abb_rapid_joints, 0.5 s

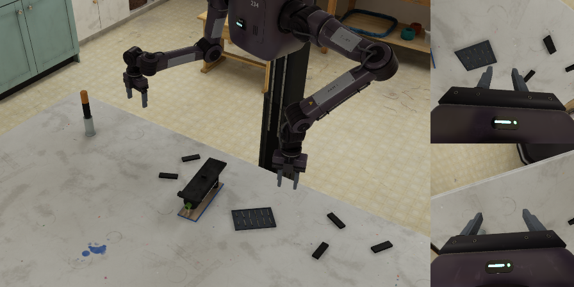R joints 0 11 6 95 61 -102 106, 404 -378 152, 1 -1 -100, -12 99 -1, 90. L joints -10 91 -32 117 -50 -22 147, 288 409 166, 5 7 -100, -59 81 3, 43. Torso joints 889. Base. Camera 1302 1258 1332, -50 -62 -61, -78 62 1
T_ROB_R: MoveAbsJ [-0.3,10.6,6.0,95.4,61.4,-101.7,105.9], vmax, fine, tool0;
T_ROB_R: g_MoveTo 90.2;
T_ROB_L: MoveAbsJ [-10.0,91.1,-31.5,117.5,-50.2,-21.6,146.8], vmax, fine, tool0;
T_ROB_L: g_MoveTo 42.5;
Set_torso [889.4];
Set_base [0.0,0.0,0.0];

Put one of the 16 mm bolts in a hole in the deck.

T_ROB_R: MoveAbsJ [-0.3,10.6,6.0,95.3,61.4,-101.8,105.9], vmax, fine, tool0;
T_ROB_L: MoveAbsJ [3.1,60.8,-31.1,96.7,-62.5,-38.6,149.8], vmax, fine, tool0;
T_ROB_L: g_MoveTo 10.5;
Set_base [0.0,-0.1,0.0];
